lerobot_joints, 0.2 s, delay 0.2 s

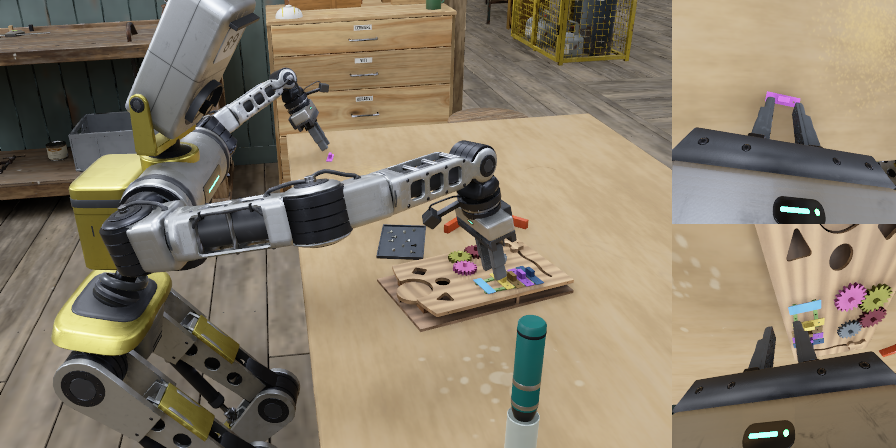R joints 105 14 -103 59 -78 76 18, 607 -73 91, 23 10 -97, -42 91 0, 26. L joints 129 117 -99 70 -93 88 -47, 233 714 42, 50 -1 -87, -2 -100 0, 26. Torso joints 226. Base. Camera 447 -1137 691, -9 90 -43, 100 8 -4
{"right_j1.pos": 104.8, "right_j2.pos": 14.2, "right_j3.pos": -103.2, "right_j4.pos": 58.6, "right_j5.pos": -77.6, "right_j6.pos": 75.8, "right_j7.pos": 18.2, "right_grip.pos": 24, "left_j1.pos": 128.9, "left_j2.pos": 116.6, "left_j3.pos": -99.5, "left_j4.pos": 70.1, "left_j5.pos": -92.6, "left_j6.pos": 88.2, "left_j7.pos": -47.3, "left_grip.pos": 24, "t1.pos": 226.0, "forward.pos": 0.0, "left.pos": 0.0, "turn_left.pos": 0.0}

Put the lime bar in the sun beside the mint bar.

{"right_j1.pos": 104.8, "right_j2.pos": 14.2, "right_j3.pos": -103.3, "right_j4.pos": 58.7, "right_j5.pos": -77.6, "right_j6.pos": 75.8, "right_j7.pos": 18.2, "right_grip.pos": 24, "left_j1.pos": 129.4, "left_j2.pos": 116.5, "left_j3.pos": -104.2, "left_j4.pos": 69.7, "left_j5.pos": -91.4, "left_j6.pos": 84.1, "left_j7.pos": -47.4, "left_grip.pos": 24, "t1.pos": 226.0, "forward.pos": 0.0, "left.pos": 0.0, "turn_left.pos": 0.0}
